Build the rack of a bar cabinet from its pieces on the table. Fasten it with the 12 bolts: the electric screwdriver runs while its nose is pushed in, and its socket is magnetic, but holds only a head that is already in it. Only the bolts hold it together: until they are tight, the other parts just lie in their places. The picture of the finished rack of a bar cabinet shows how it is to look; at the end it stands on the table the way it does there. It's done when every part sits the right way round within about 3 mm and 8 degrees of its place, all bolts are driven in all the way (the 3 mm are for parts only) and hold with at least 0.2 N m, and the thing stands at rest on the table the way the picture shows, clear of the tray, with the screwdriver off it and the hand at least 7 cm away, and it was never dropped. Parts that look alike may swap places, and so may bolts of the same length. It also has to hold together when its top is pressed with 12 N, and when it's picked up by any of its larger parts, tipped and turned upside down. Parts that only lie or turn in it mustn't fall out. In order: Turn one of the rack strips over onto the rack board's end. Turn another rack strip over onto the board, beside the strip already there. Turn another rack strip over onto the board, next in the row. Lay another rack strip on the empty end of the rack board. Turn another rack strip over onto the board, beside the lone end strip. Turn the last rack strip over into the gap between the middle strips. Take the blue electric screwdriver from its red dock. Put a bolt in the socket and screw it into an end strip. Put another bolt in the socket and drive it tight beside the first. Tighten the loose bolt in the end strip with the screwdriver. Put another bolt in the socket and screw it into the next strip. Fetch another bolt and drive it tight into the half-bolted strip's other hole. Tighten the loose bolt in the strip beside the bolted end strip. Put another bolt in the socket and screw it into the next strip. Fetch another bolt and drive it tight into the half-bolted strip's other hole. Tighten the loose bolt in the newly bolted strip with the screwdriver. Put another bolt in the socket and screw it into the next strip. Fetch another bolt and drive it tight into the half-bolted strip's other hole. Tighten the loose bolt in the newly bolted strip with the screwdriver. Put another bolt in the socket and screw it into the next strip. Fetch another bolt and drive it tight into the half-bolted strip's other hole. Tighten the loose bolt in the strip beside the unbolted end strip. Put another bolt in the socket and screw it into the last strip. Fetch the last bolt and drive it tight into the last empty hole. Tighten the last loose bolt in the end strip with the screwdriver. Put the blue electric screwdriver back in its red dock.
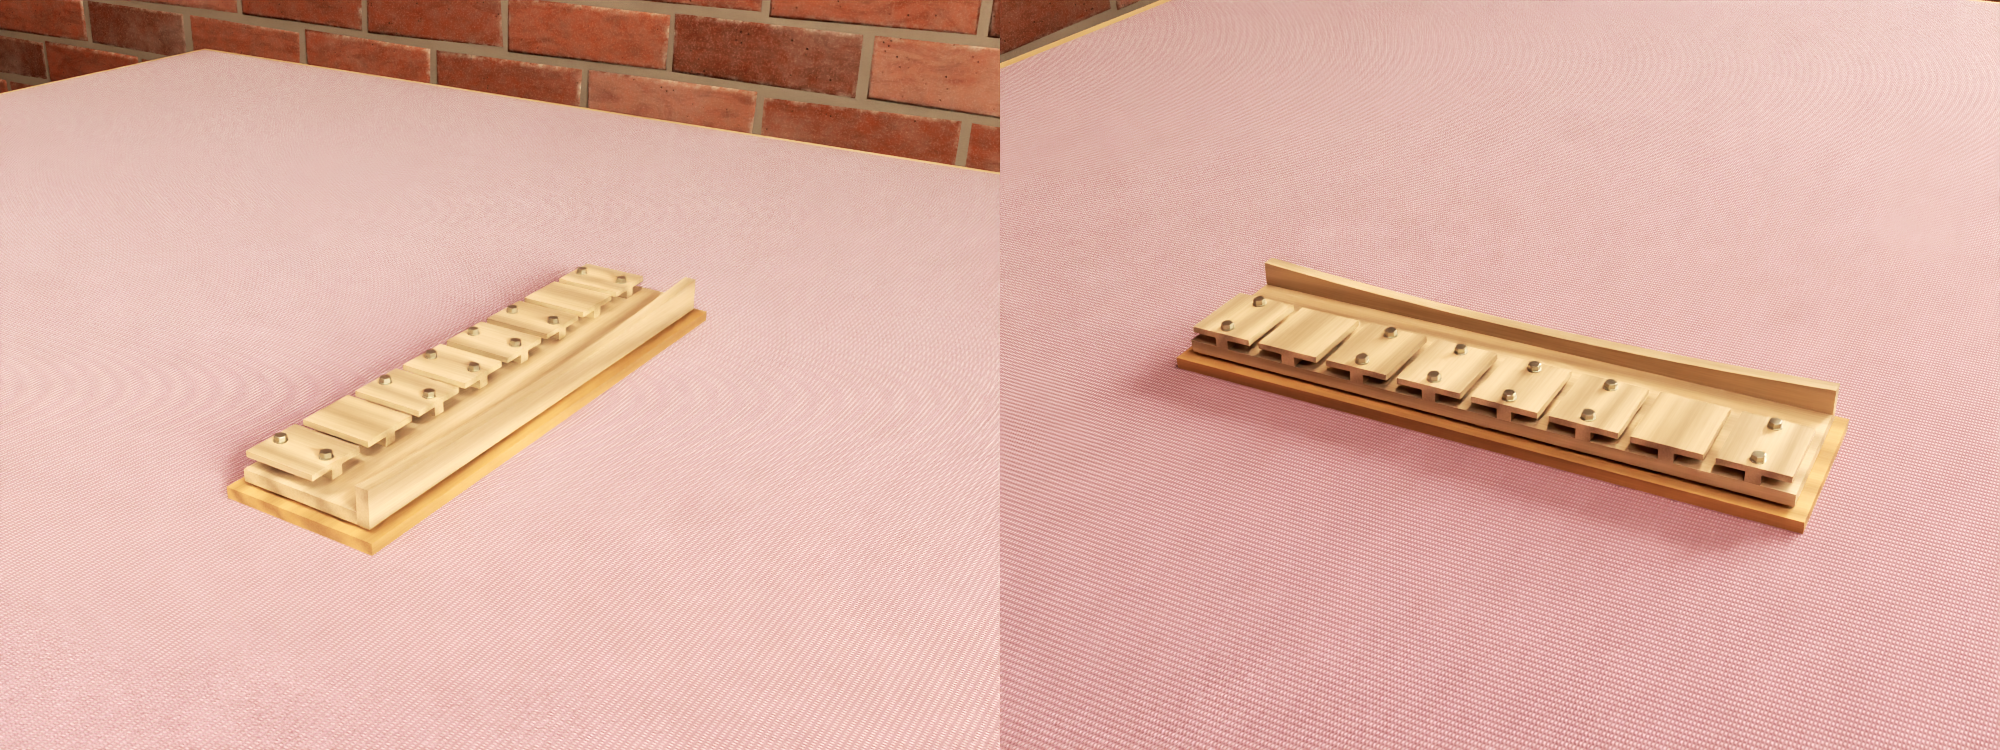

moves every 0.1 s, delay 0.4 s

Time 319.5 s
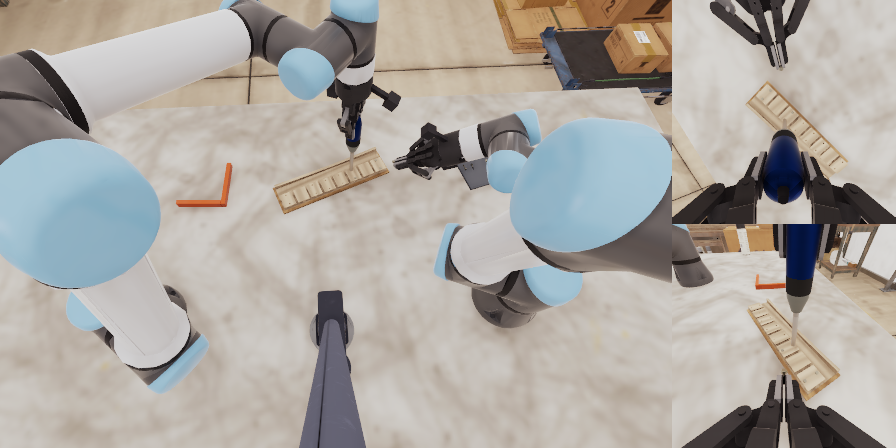C566 R539685374419559509511500599002 L509661383503600500465501406036

L499504500
hold
hold
hold
hold
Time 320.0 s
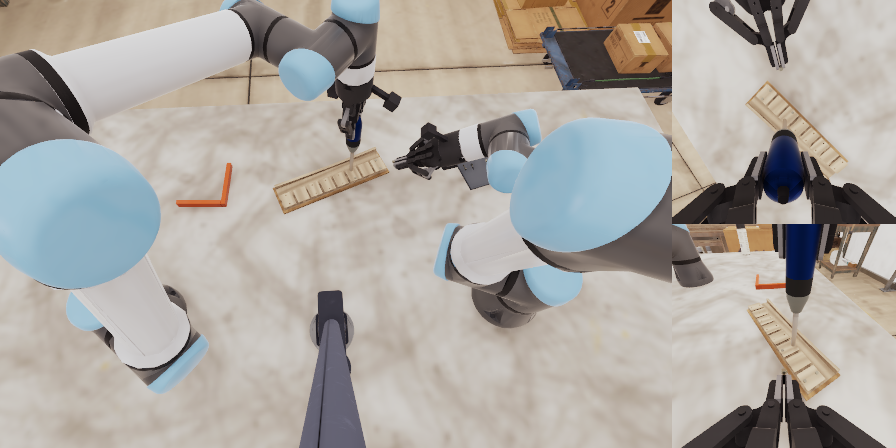C566 R539685374419559509511500599002 L509661383503600500465501406036

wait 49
L498502499500500499500
L495500498501500498500
L491499496502500496500
L486501494503500493500
L484502492504500492500
L484503492504500491500
L484503493504500492500
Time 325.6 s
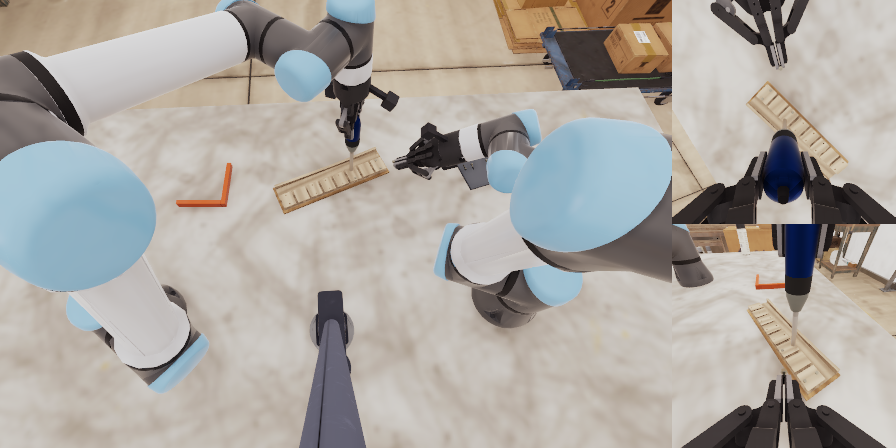C566 R539685374419558509511500599002 L508660382505600501465503406036

L484504493504500491500
L485504493504500492500
L485504493504500492500
L486505494504500492500
L487505495503500492500
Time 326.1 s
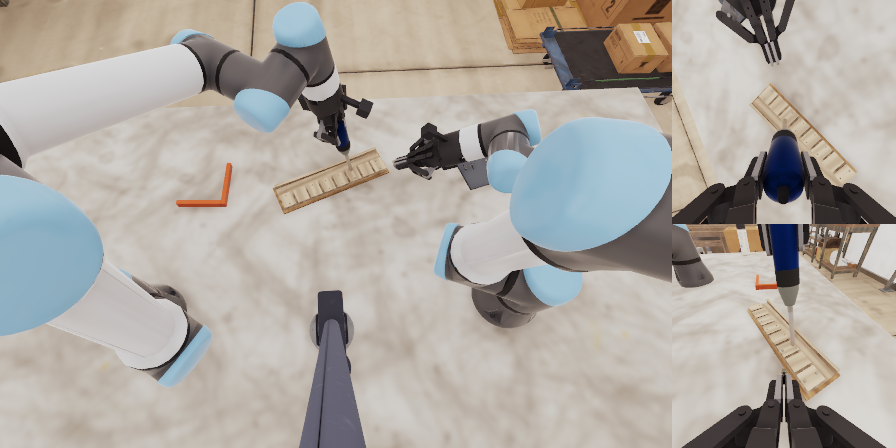C566 R539685374419558509511500599002 L500661378524597510467517407036

L491501496502500495500
L495497497
L497490498
L499483498498501500500
L505477500496501498500
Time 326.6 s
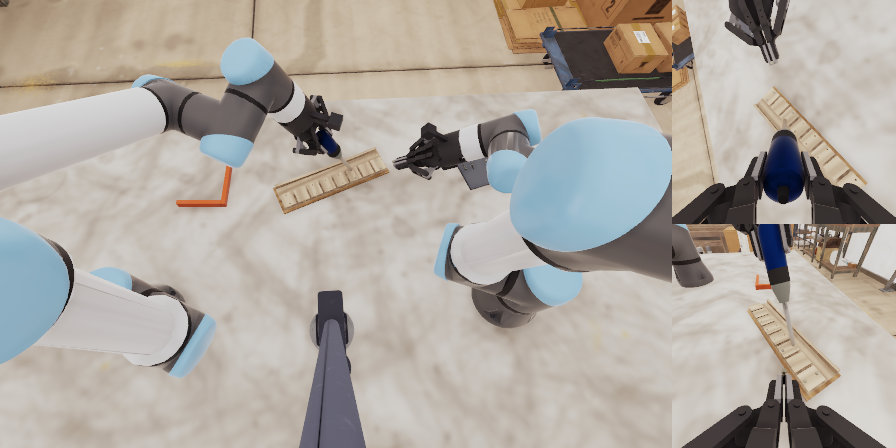C566 R539685374419558509511500599002 L492664375541589518472531409036

L514472503494501497500
L520471505492502496500
L523471505491503496500
L524473506491503496500
L524474506491502496500
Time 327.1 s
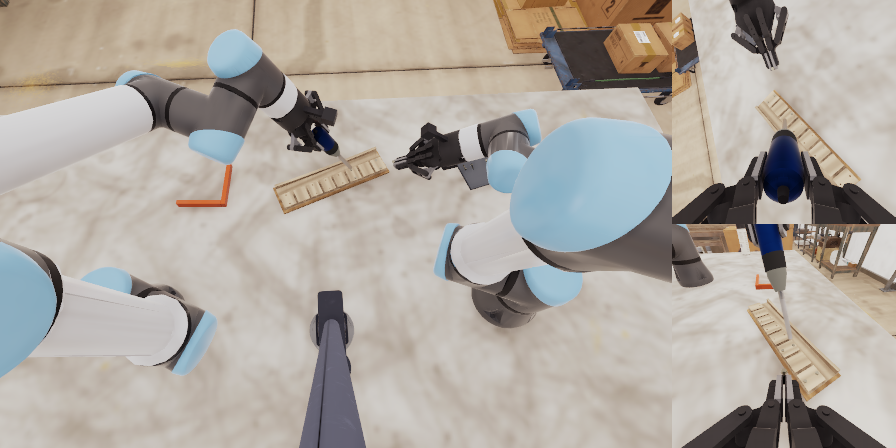C566 R539685374419559509511500599002 L491658374543589515472530409036

L522479505493501496500
L521485502495501497500
L515495500497501498500
L509501500
L504503500
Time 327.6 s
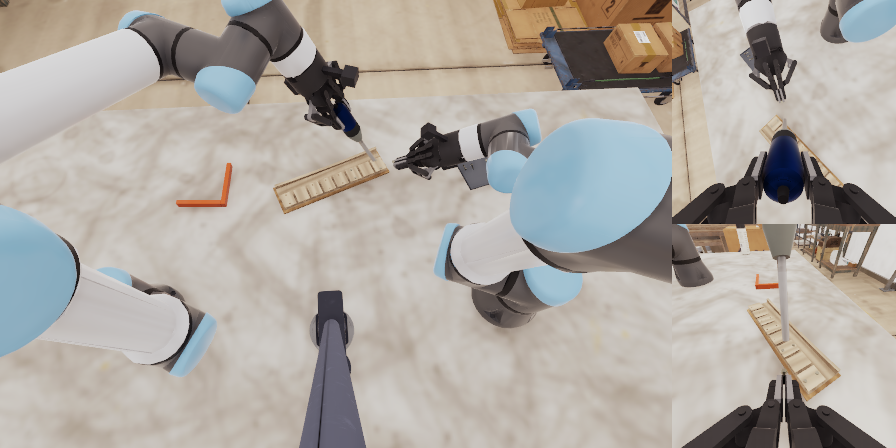C566 R539685374420559509511500599002 L503643377549587499469516406036

hold
hold
hold
hold
hold
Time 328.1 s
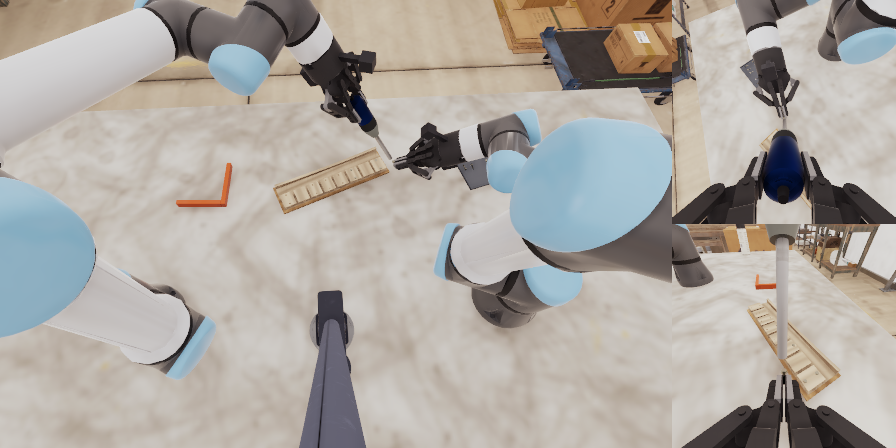C566 R539685374419559509511500599002 L511640377551586494469512406036

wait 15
L501501500
L504505500
L505506501
L503504501
L501501501500500500500
L501500500
L501501500
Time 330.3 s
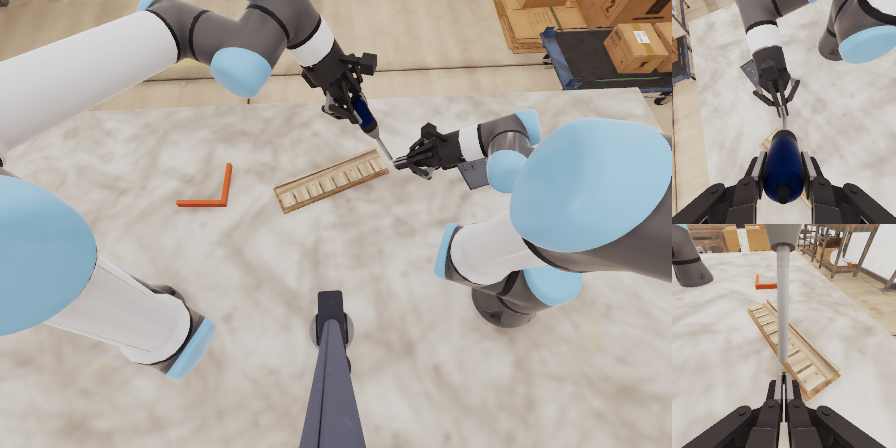C566 R539685374419559509511500599002 L511642377551586494469512406036

L501502500
L502503500
L503504500
L503505499
hold
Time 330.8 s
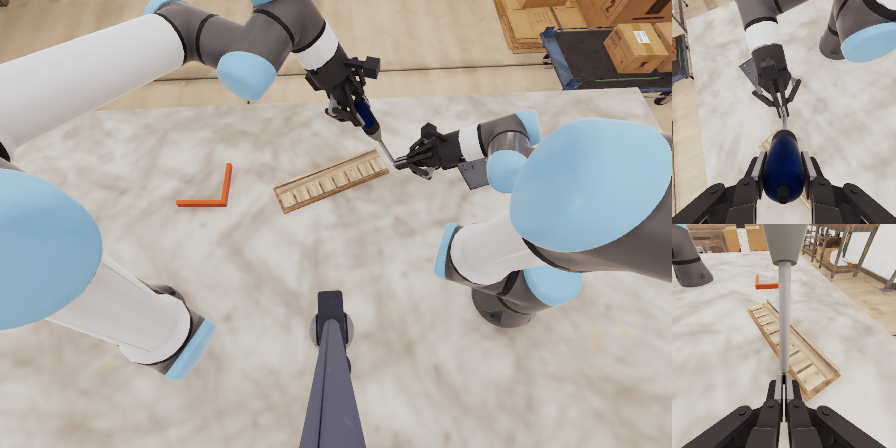C566 R539685374419559509511500599002 L513643377551586494469512406036

hold
L501503500
L500501500
L499498500
L499497500
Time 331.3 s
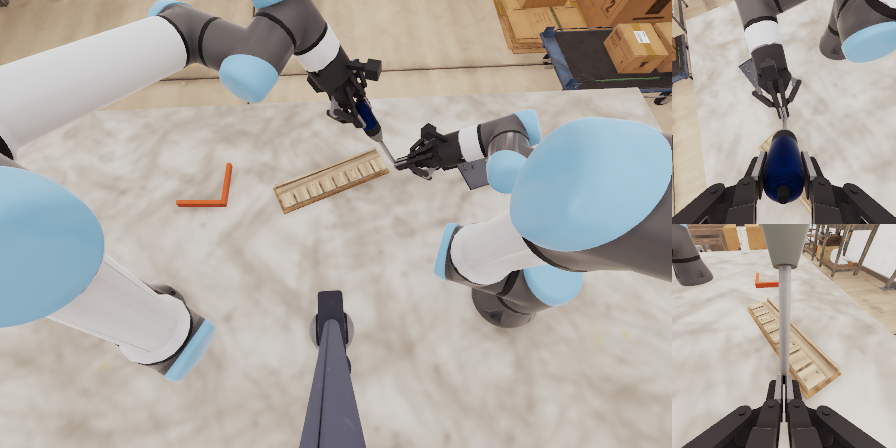C566 R540685374420559509511500599002 L513644377551586494469512406036

hold
hold
hold
hold
hold
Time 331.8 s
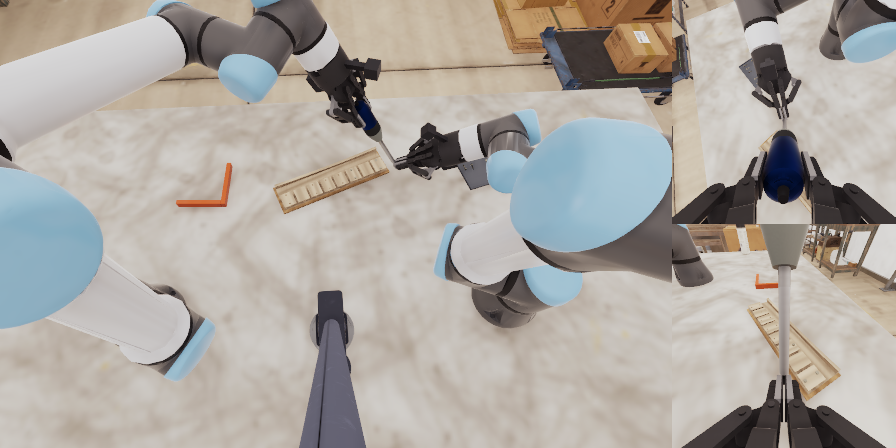C566 R539685374420559509511500599002 L513644377551586494469512406036

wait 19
R500499500500500501514
R500500500500500501504
hold
R502499500
R504497499 L499499500
R507495499 L498499501
R509494500 L496500501
R516495501499501498500 L493502501500500500500
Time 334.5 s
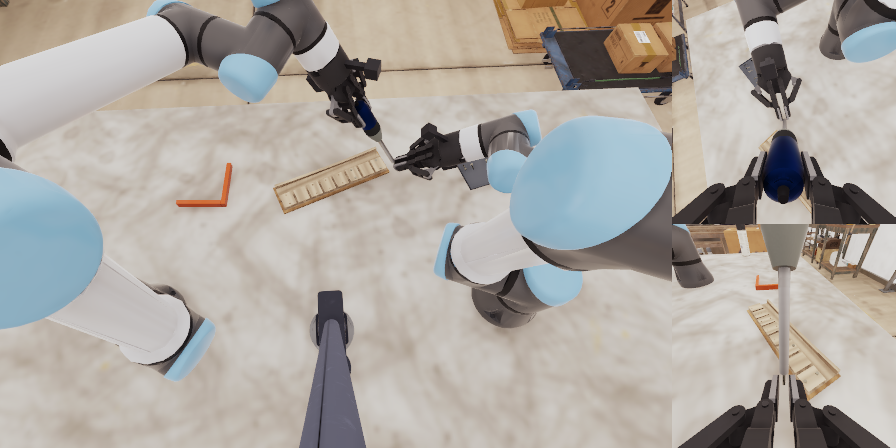C566 R539685374419558509511500599010 L513644377551586494469512406036

R526497502497504496500 L490502501500500502500
R536500503494509493500 L489502501501500505500
R545504504491514489500 L489500502501500508500
R549506506489518486500 L490499502501500511500
R549507507487521484500 L491500501502500513500
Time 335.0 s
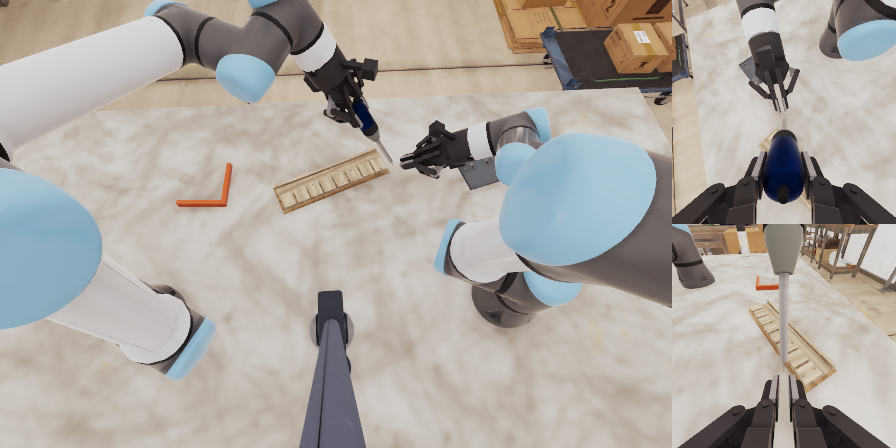C566 R544682374420559510512500599010 L511645378551586494469512406036

R548507507486522483500 L493501501502500515500
R547507506486522483500 L494501501502500515500
R547508505486522482500 L493503501502500515500
R547509505487522482500 L492505501502500514500
R548510505487523482500 L493509501502500512500
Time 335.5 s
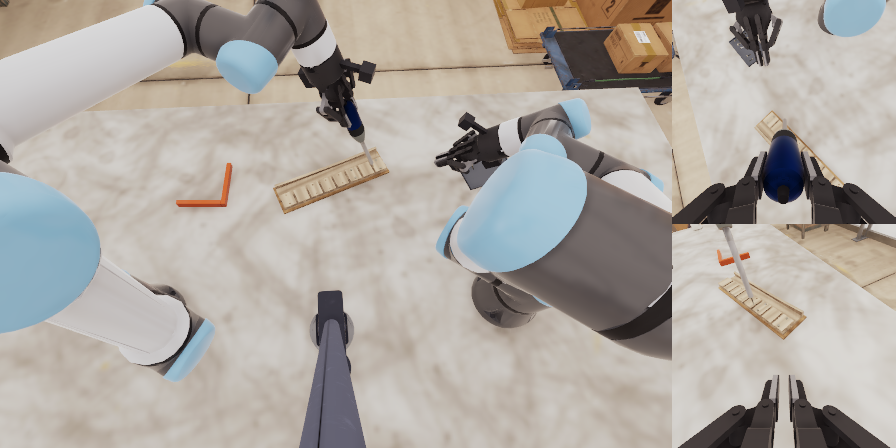C566 R568684377437576518541512591010 L505646378535593496467508406036

R548510507487522482500 L495513500501500509500
R549512507487521483500 L496514500501500506500
R549517506488520484500 L498512500
R540523505491516487500 L499509500500500501500
R526527504494511491500 L500507500
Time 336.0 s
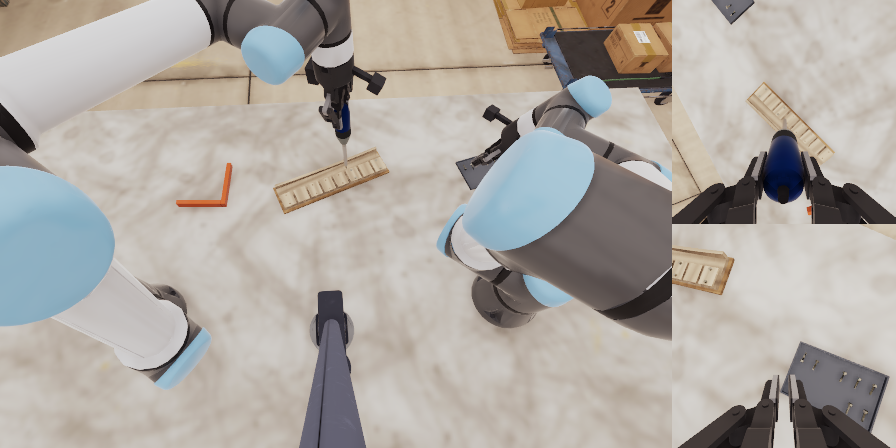C566 R592688379468593516574514566010 L502648379511599499465503406036

R514526501497506494500 L501504500
R505520500
R500511500
hold
R500501500
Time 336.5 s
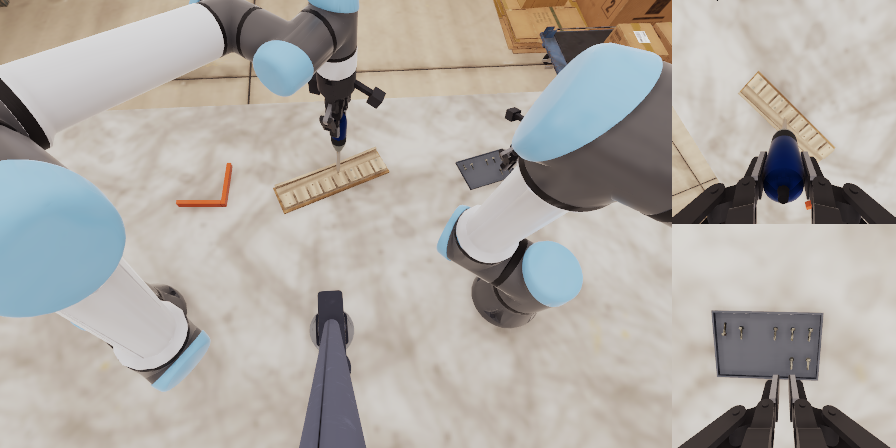C566 R616699383497600501594502533010 L500655379503600500465501406036

hold
hold
hold
hold
hold
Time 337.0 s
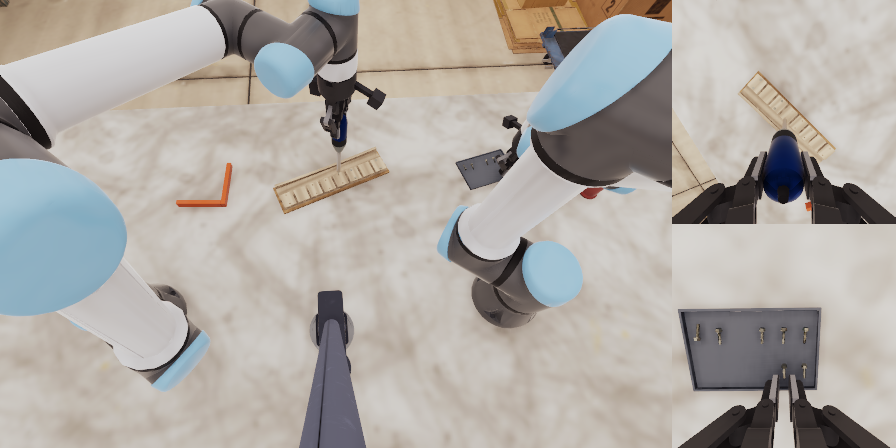C566 R618705383500600500595500531010 L500655379503600500465501406036

hold
hold
hold
hold
hold
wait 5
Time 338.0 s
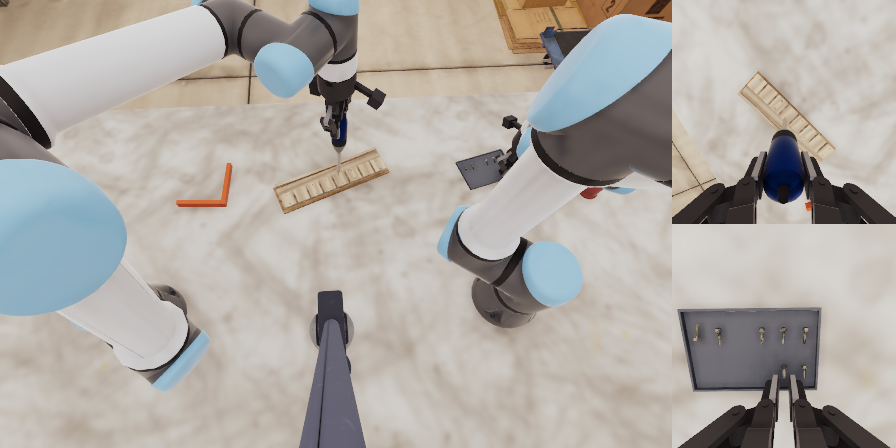C566 R618705383500600500595500531010 L500655379503600500465501406036

hold
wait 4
R500501501 L500500500
R500504501 L500501500
R500505500 L500502500
R499504500 L500501500
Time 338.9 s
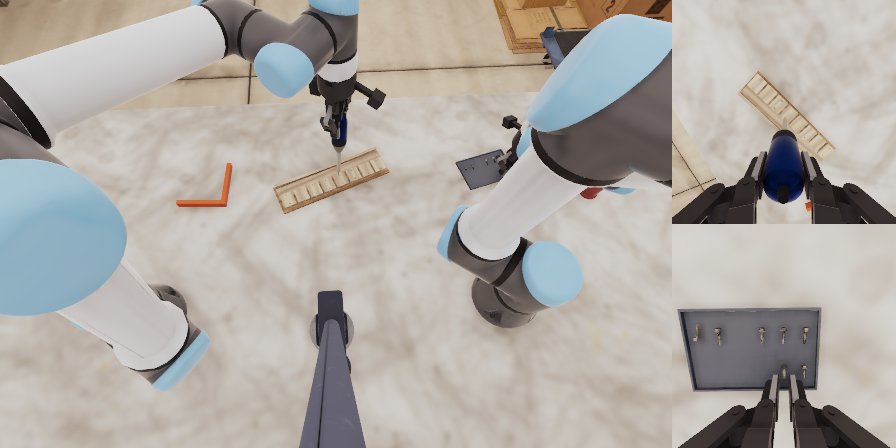C566 R618705383500600500595500531010 L500655379503600500465501406036

L499501500
R500501500 L499501500
R501502500 L500501500
R500502500
hold
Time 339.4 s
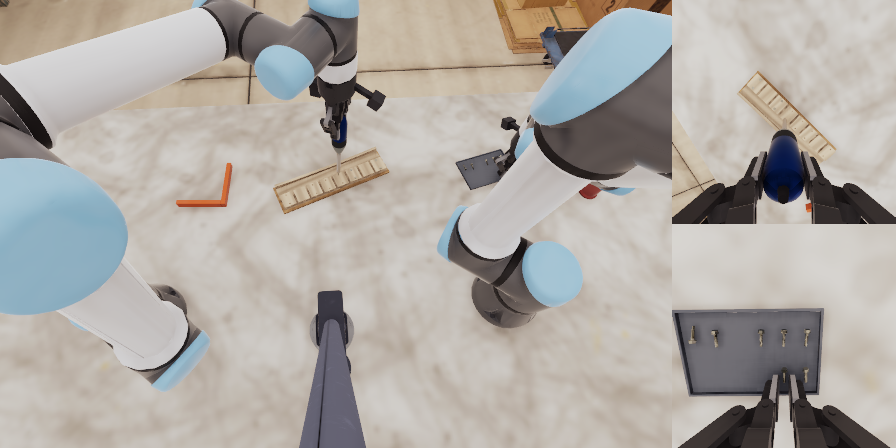C566 R617707383500600500595500531010 L500657379503600500465501406036

R500501500
hold
R500501500500500500497
R500501500500500500509
R500501500500500500490
R500501500500500500505
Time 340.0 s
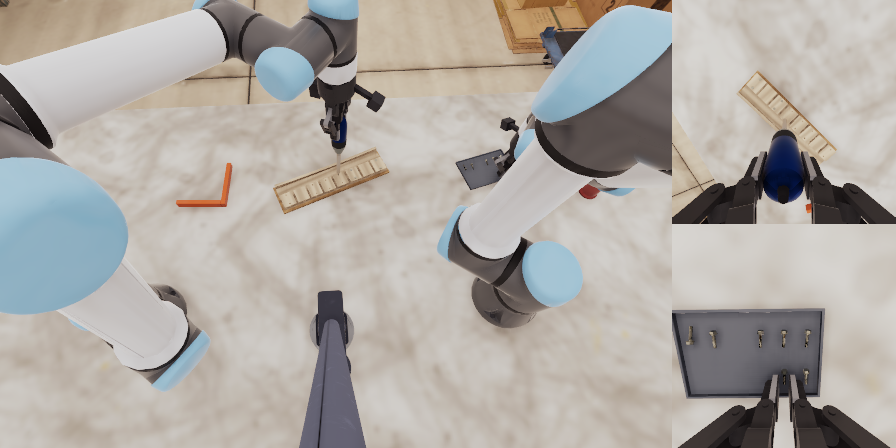C566 R618707383500600500595500531010 L500657379503600500465501406036

hold
R499501500500500500503
hold
R500501500
hold
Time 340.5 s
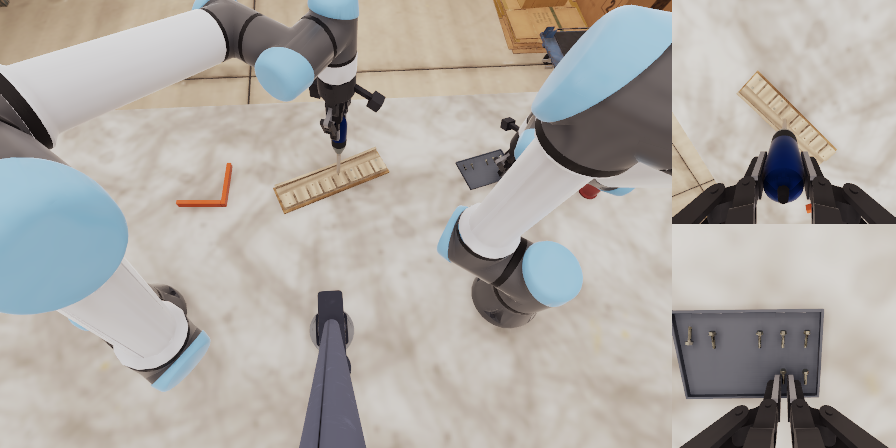C566 R618707383500600500595500531012 L500657379503600500465501406036

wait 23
R500501500500500500495
L500500500
L500501500
L500502500
L500502500
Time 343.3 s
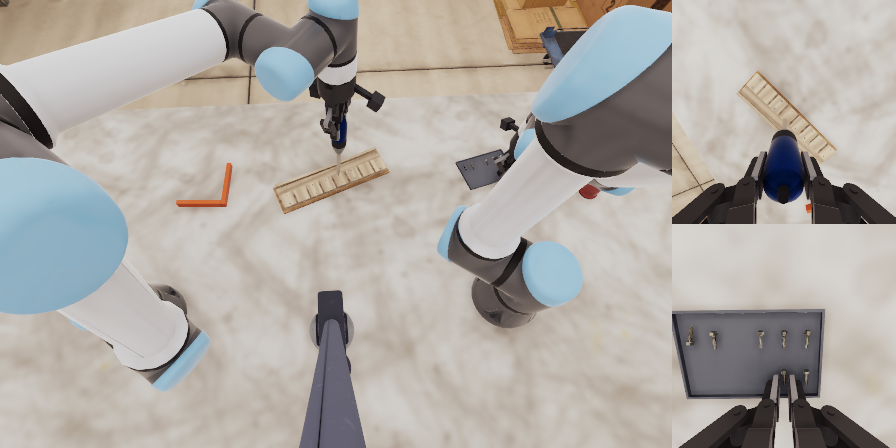C566 R617707383500600500595500531008 L500657379503600500465501406036

L501501500
L501500500
L500501500
hold
hold
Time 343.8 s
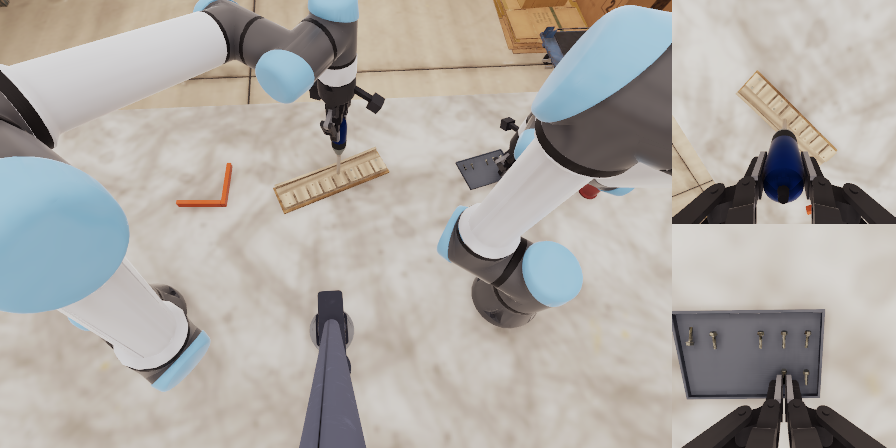C566 R617707383500600500595500531002 L500658379503600500465501406036

L500500500
hold
hold
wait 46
L500501500
hold
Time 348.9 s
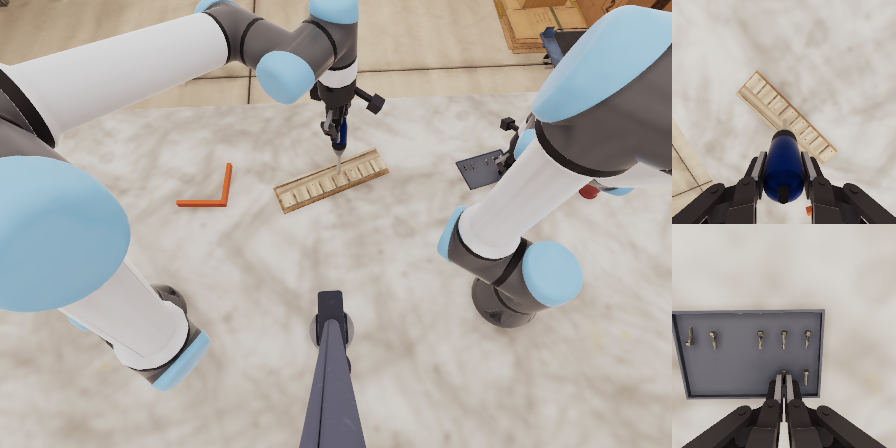C566 R617707383500600500595500531002 L501659379503600500465501406036

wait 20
R500500500
R500497500 L500502500
R500493500 L500504500
R499486500501498501500 L500504500
R495481500502496503500 L500504500
R485480500503493505500
R475480499504489508500
R468484497506486510500 L500503500
R464487496508484511500
R463491496508483512500
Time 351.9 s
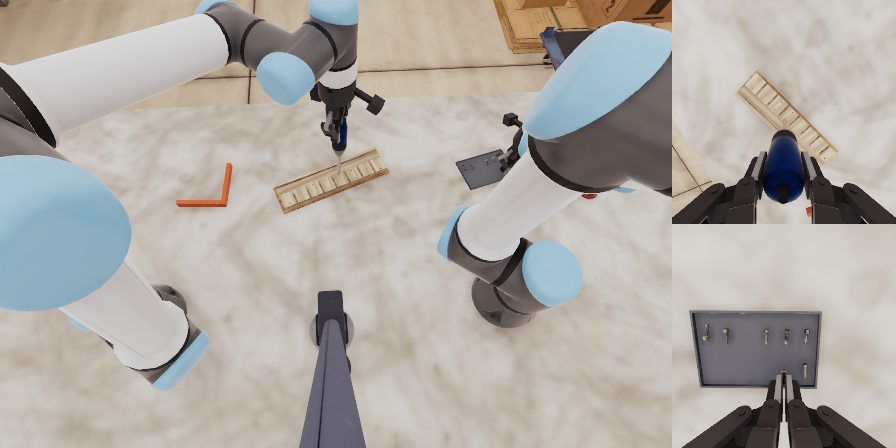C566 R617703383499600502594500533002 L501659379503600500465501406036

R463493497508483513500 L500504500
R465494497508482514500
R467495497508482513500
R467495498508483513500
R466495497508482513500
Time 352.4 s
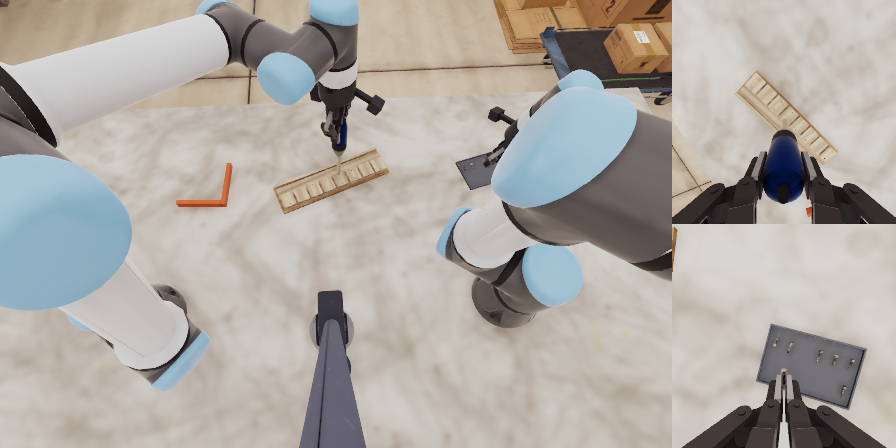C566 R599694381479597511581511558002 L501660379503600500465501406036

R467495497508482513500
R467495497508482514500
R467494497508482514500 L500503500
R466494496508483513500
R464494496508483513500 L500503500
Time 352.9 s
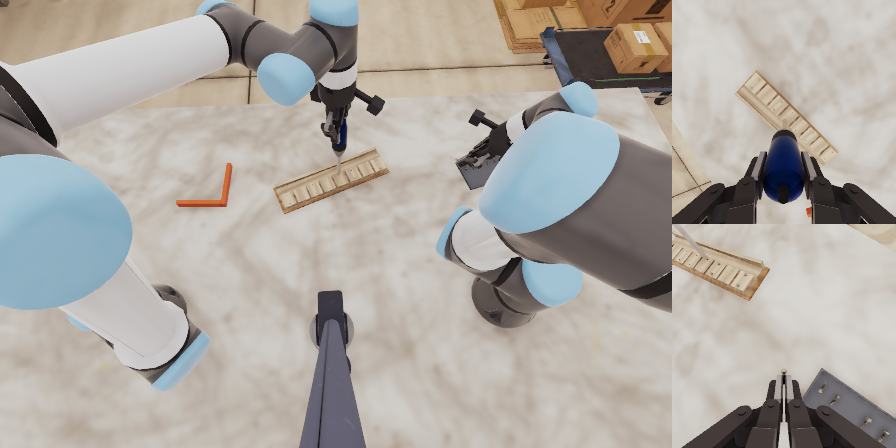C566 R582691380456589514557516581002 L501660379503600500465501406036

R464494496508483513500 L500504500
R464495496507484512500
R466496497506487510500
R472497498505490508500
R479497498504493507500 L500502499
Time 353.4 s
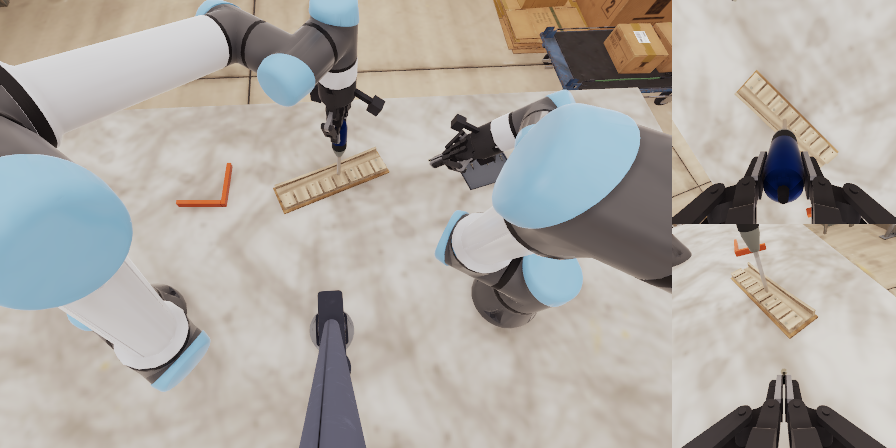C566 R561687377431572506519511598002 L501660379503600500465501406036

R485498498502495505500 L500500499
R491499498501497503500 L500499500
L500500500
R499500500
hold
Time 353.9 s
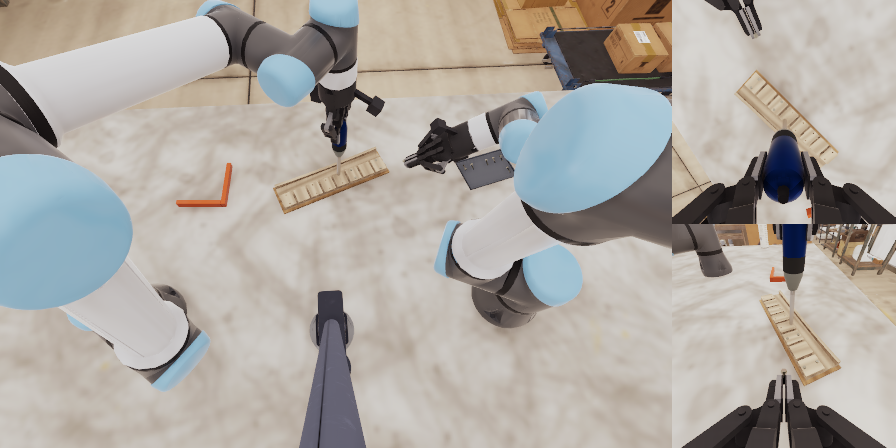C566 R545685376420560496496501600002 L501660379503600500465501406036

hold
hold
hold
hold
hold
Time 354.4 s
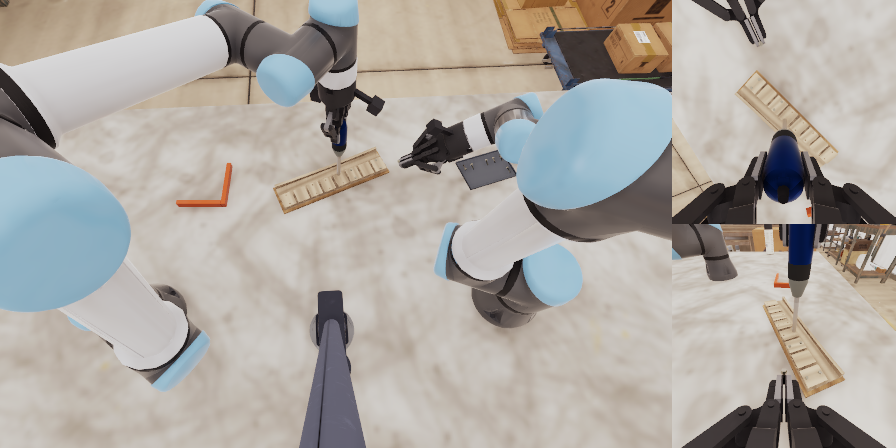C566 R543685375419558495493500600002 L501660379503600500465501406036

hold
hold
hold
hold
hold
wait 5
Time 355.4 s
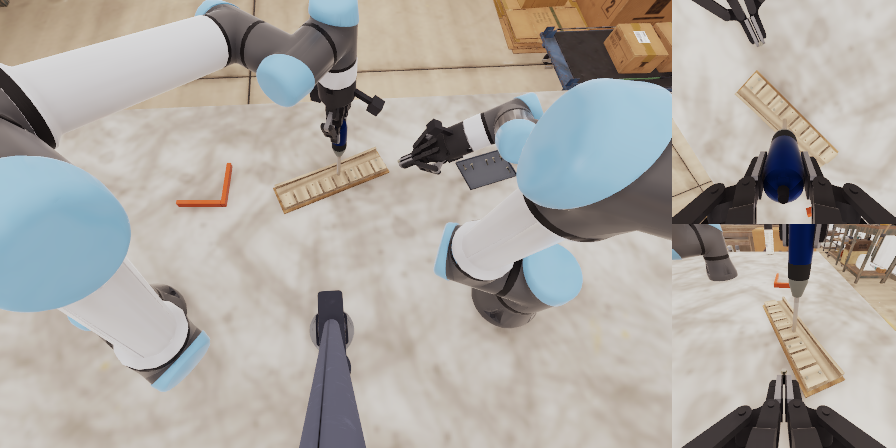C566 R543685375419558495493500600002 L501660379503600500465501406036

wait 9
L499501500
L496501499501500498500
L492501497502500496500
L488501494503500493500
L485502492504500492500
L483503492504500491500
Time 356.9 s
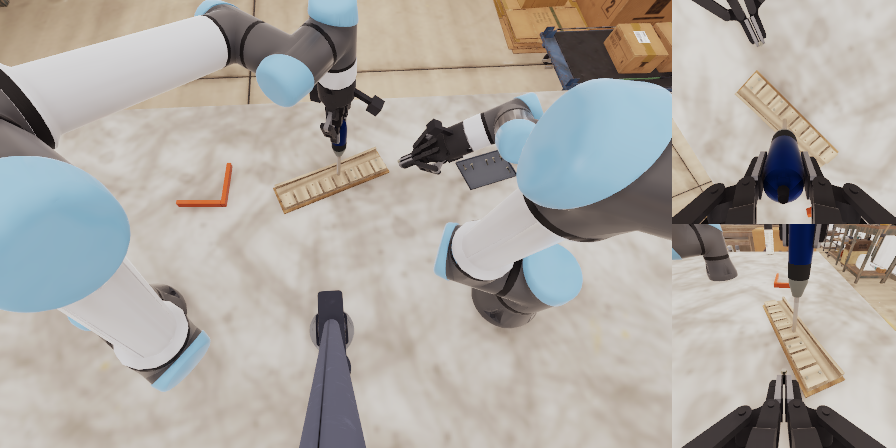C566 R543685375419558495493500600002 L500660379504600500465502406036

L483503493504500490500
L484503493504500490500
L485504493504500491500
L485505492504500491500
L486505493504500492500
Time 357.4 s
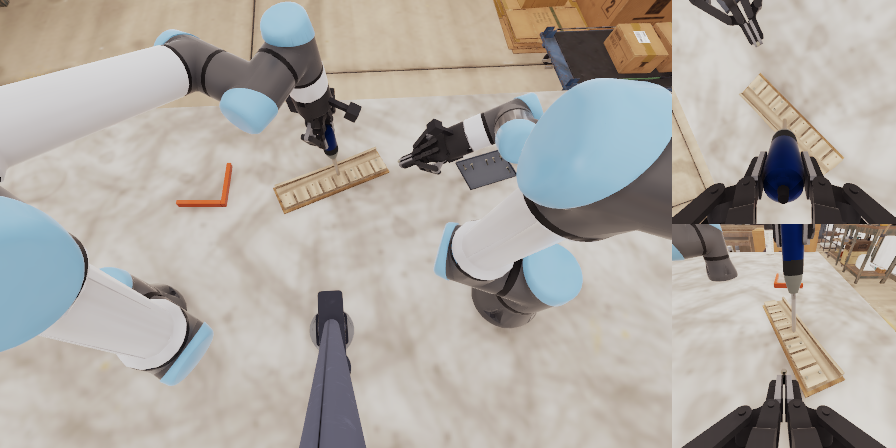C566 R543685375419558495493500600002 L494660376518598507466513407036

L488505494503500493500
L490503496502500494500
L493498497
L497490498
L504481499499500500500
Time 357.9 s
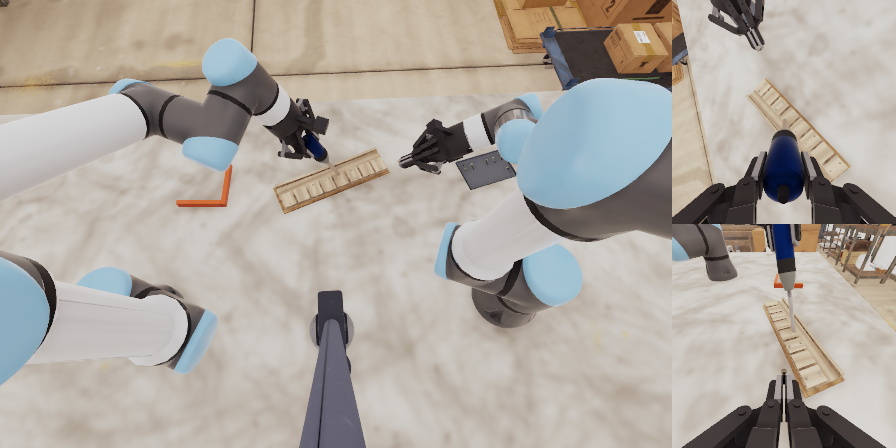C566 R543685375419558495493500600002 L484663371539590517471529409036

L513475500498501498500
L524473502497501497500
L532473504495501497500
L536473505495502497500
L536474505495502496500
